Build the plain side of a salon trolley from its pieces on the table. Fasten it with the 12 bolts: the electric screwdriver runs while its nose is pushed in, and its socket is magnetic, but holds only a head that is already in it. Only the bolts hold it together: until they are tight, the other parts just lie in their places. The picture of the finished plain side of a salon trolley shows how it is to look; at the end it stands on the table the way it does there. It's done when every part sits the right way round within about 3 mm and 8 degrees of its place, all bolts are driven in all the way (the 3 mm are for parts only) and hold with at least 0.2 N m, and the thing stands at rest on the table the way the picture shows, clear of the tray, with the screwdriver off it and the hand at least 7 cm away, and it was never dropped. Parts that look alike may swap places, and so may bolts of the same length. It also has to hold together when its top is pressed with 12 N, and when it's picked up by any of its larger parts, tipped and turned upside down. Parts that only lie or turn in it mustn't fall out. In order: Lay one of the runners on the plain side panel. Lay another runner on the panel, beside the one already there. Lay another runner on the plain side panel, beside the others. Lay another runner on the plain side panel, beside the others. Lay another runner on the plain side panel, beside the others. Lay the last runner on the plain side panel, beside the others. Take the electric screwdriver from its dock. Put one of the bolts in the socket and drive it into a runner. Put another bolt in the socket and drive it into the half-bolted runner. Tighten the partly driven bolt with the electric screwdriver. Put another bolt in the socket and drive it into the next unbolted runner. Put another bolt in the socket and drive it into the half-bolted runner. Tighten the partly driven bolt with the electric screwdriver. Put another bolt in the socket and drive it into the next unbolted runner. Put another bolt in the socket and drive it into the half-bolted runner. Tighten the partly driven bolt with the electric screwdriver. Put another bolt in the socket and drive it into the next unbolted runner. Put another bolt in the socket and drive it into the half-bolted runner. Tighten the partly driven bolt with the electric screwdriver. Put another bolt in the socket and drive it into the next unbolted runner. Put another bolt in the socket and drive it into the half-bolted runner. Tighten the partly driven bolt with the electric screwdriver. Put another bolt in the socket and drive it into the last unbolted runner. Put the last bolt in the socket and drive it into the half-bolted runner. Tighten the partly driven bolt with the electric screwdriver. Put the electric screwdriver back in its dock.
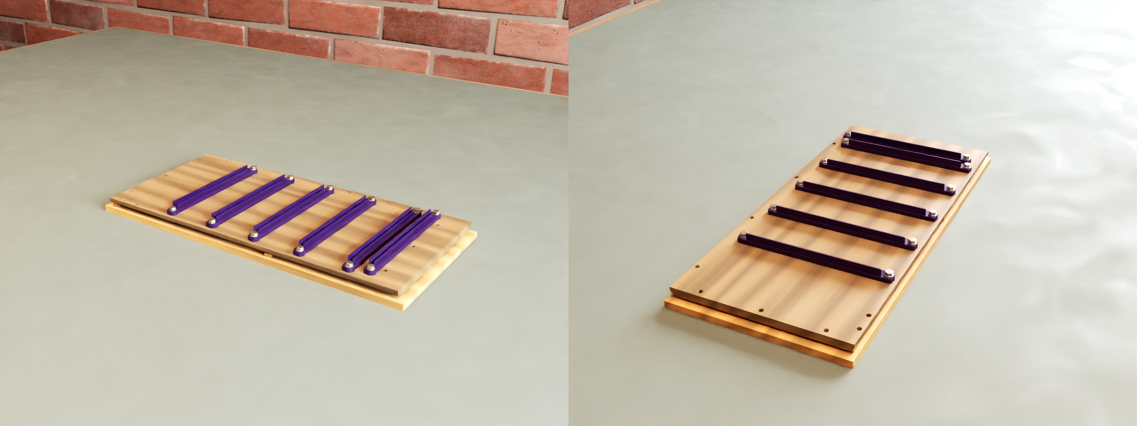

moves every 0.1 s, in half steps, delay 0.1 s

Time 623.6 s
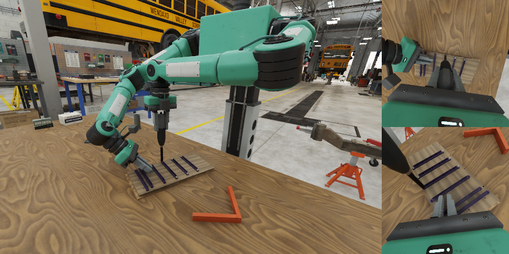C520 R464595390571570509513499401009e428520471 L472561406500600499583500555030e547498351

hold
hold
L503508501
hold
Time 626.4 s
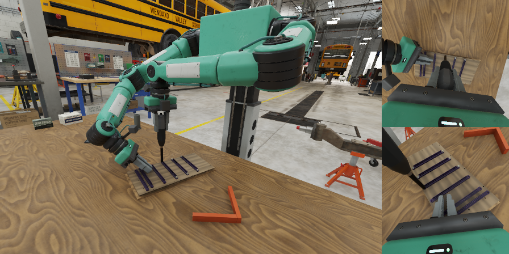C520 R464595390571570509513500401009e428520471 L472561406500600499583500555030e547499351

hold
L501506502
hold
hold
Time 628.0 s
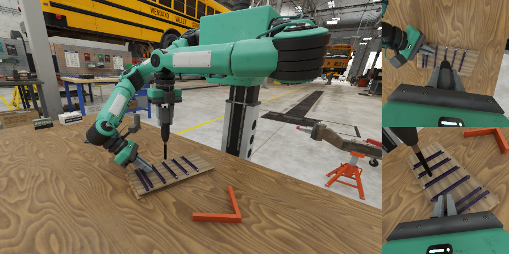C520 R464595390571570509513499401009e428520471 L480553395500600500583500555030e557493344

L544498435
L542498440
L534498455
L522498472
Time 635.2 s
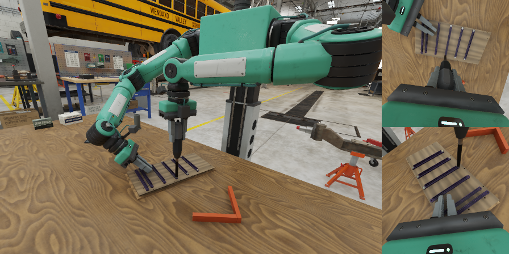C520 R464595390571570509513499401009e428520471 L490560380499600500583501555030e573495338

hold
hold
hold
hold
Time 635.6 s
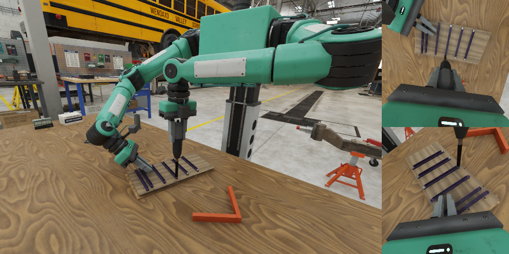C520 R464595390571570509513499401009e428520471 L490560380499600500583501555030e573495338

hold
hold
hold
hold
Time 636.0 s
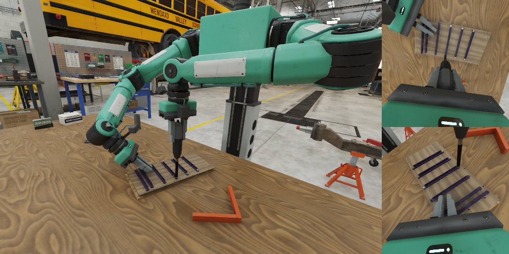C520 R464595390571570509513499401009e428520471 L490560380499600500583501555030e573495338

hold
L501502502
L501506502
L500512500
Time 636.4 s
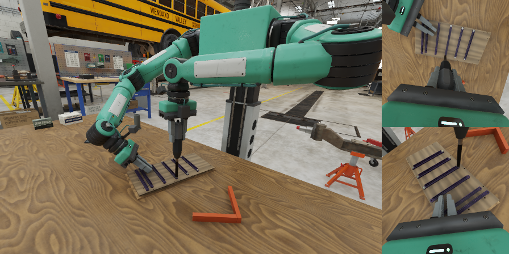C520 R464595390571570509513499401009e428520471 L490560380499600499583501555030e573495338

L500512500
L501510502
hold
L503508501500500500500
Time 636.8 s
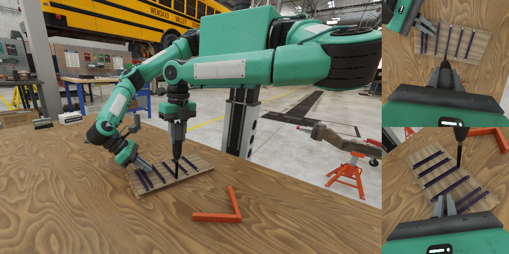C520 R464595390571570509513499401009e428520471 L490561380499600500583501555030e573496339

hold
hold
hold
hold
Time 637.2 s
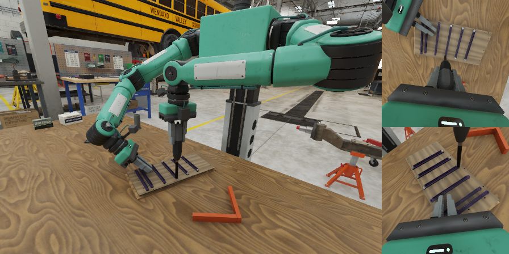C520 R464595390571570509513499401009e428520471 L490561380499600500583501555030e573496339

hold
hold
hold
hold
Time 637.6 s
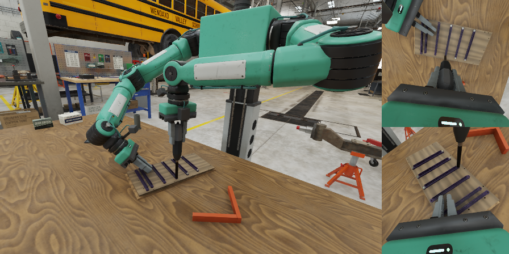C520 R464595390571570509513499401009e428520471 L490561380499600500583501555030e573496339

hold
hold
hold
hold
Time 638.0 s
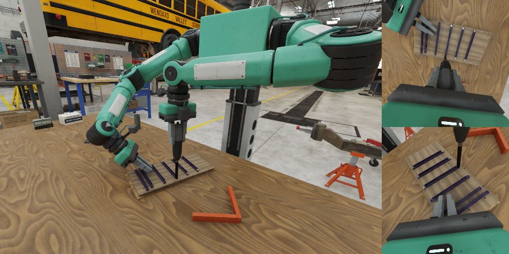C520 R464595390571570509513499401009e428520471 L490561380499600500583501556030e573496339

hold
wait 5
L503498501
L503486501
L503470501
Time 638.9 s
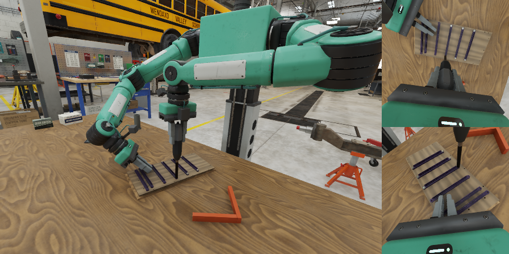C520 R464595390571570509513499401009e428520471 L490561380499600500583501555030e573496339

L501450502
L501448502
L501460502
R502496504 L498476501
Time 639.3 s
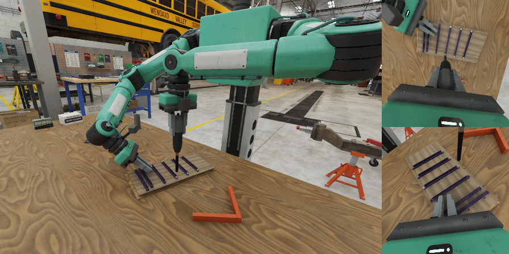C520 R464595390571570509513499401009e428520471 L490552380499600500583501555030e573491337

R502478504 L500488500
R495456509508508503500 L501494502
R484444521522524509500
R469454533536540514500
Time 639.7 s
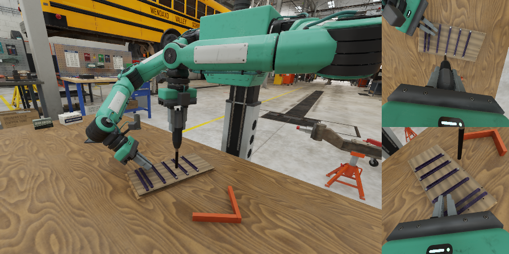C520 R463589391570571509508505400009e423516475 L490550380499600500583501555030e572490337

R458478542544554519500
R454496547550560521500
R454500548550564521500
R454500547548566521500
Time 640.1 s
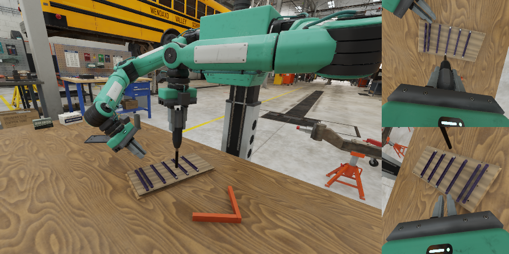C520 R455585399564577508472533410009e417510482 L490550380499600500583501555030e572490337

R453498549548566521500
R454498548545568520500
R456498548543570520500e481466534
R456498548541570520500
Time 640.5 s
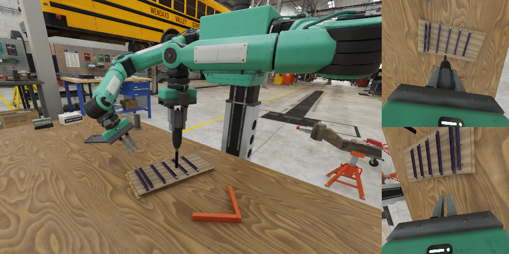C520 R443585411554584506424551459009e410501495 L490550380499600500583501555030e572490337

R456496548538570519500
R454498548538574519500
R453498549536576520500
R454498548534574519500
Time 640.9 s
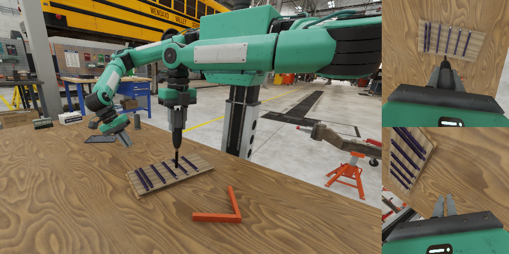C520 R434585420545589505411544513009e408496502 L490550380499600500583501555030e572490337

R454498548531576518500
R454498548529578519500
R456496548527578518500e493474537
R456496548524578517500
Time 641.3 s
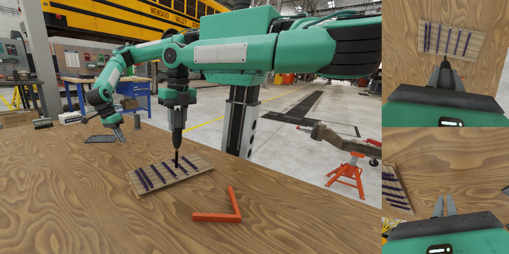C520 R424585431535594504432522570009e406491512 L489550380499600500583501555030e572490337

R454496547522578518500
R454496547519578517500
R452496547519580517500
R454496547517582516500
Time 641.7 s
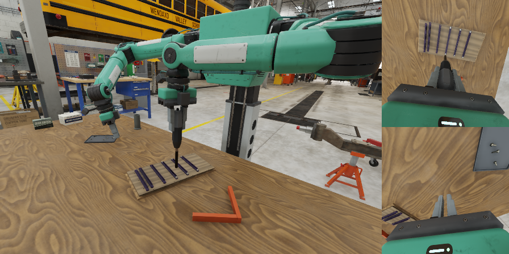C520 R413585441524597502483502598009e405486522 L489550380499600500583501555030e572491337

R454496547512582516500e503484534
R454496547510582517500
R454496548510582515500
R454496548507582514500
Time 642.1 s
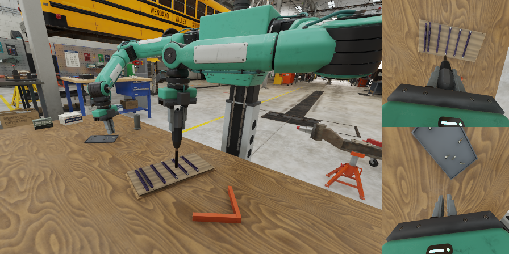C520 R402584451513599501544493589009e406482531 L489550380499600500583501555030e572490337

R456494548505582515500
R463510542502574514500
R471536532501556511500
R481546520501536506500
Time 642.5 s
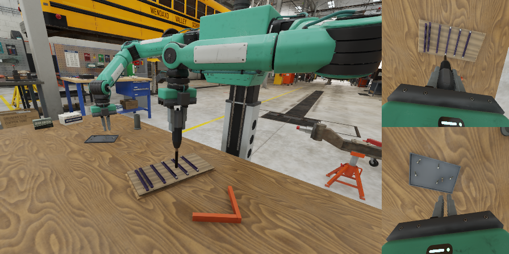C520 R392585462503600500588497548009e408482540 L489550380499600500583501555030e572490337

R495540507e495512480
R501524502
hold
hold
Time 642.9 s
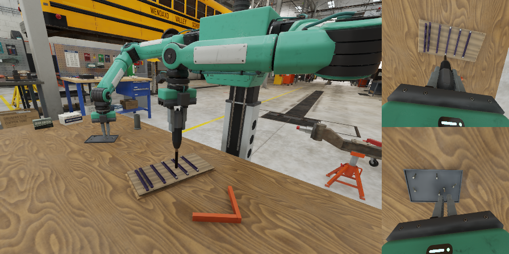C520 R389594464501600500594499533009e408484538 L489550380499600500583501555030e572491337

hold
hold
hold
hold
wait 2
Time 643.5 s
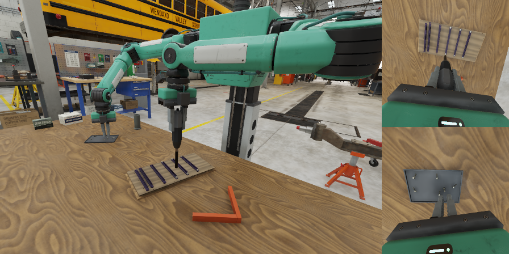C520 R389594464501600500594499533009e408484538 L489550380499600500583501555030e572491337

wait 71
R503498501500498500500
R503498501500484500500
R504500503500466500500
R503502505498442501500
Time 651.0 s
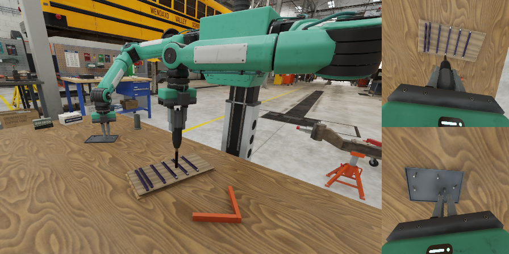C520 R389594464501600500591499541009e408484538 L489550380499600500583501555030e572491337

R501502506498424501500
R501502506500418500500
R501502506500418500504e498496492
R503502507500418500500
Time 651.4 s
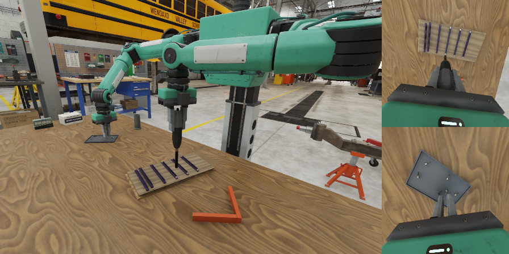C520 R389596466501600500554500584009e408485538 L489550380499600500583501555030e572491337

R503502507500416500500
R502506508500418500500
R501504506498424501506
R502506504498438501500e498498492
